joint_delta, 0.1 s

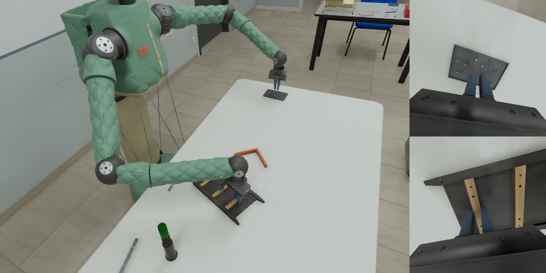R joints 39 44 -49 89 56 -89 -36, 797 -356 24, 1 1 -100, -93 37 0, 15. L joints 62 71 -86 94 78 -68 118, 701 575 55, 0 0 -100, 100 5 0, 8. Torso joints 771. Camera 1070 -1028 1011, -40 65 -65, 88 46 -8

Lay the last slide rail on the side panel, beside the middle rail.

R500500500500500499500514 L500500500500500500500501
